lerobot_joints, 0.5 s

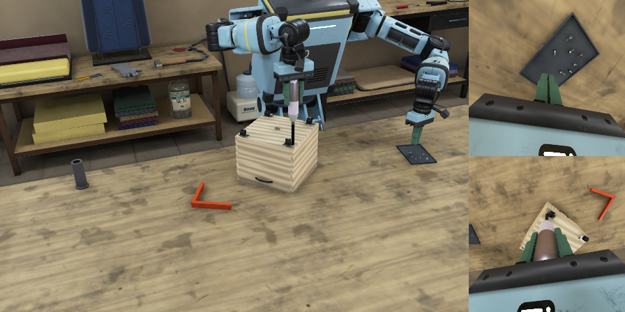R joints 123 37 -90 72 97 -99 34, 592 -279 1088, 1 0 -100, 3 -100 0, 32. L joints 82 48 -78 95 72 -78 64, 495 268 803, 1 -8 -100, 32 -94 8, 2. Torso joints 448. Base. Camera 1840 -810 1622, -85 23 -47, 28 96 -5
{"right_j1.pos": 123.5, "right_j2.pos": 37.4, "right_j3.pos": -90.5, "right_j4.pos": 72.4, "right_j5.pos": 96.6, "right_j6.pos": -98.8, "right_j7.pos": 34.1, "right_grip.pos": 29, "left_j1.pos": 81.6, "left_j2.pos": 48.4, "left_j3.pos": -78.1, "left_j4.pos": 95.0, "left_j5.pos": 72.0, "left_j6.pos": -77.6, "left_j7.pos": 64.4, "left_grip.pos": 2, "t1.pos": 448.5, "forward.pos": 0.0, "left.pos": 0.0, "turn_left.pos": 0.0}

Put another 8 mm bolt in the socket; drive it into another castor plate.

{"right_j1.pos": 125.1, "right_j2.pos": 37.4, "right_j3.pos": -92.6, "right_j4.pos": 72.2, "right_j5.pos": 98.2, "right_j6.pos": -98.3, "right_j7.pos": 33.8, "right_grip.pos": 0, "left_j1.pos": 77.4, "left_j2.pos": 46.8, "left_j3.pos": -68.1, "left_j4.pos": 100.1, "left_j5.pos": 85.0, "left_j6.pos": -65.1, "left_j7.pos": 90.0, "left_grip.pos": 0, "t1.pos": 445.2, "forward.pos": 0.0, "left.pos": -0.1, "turn_left.pos": 0.0}
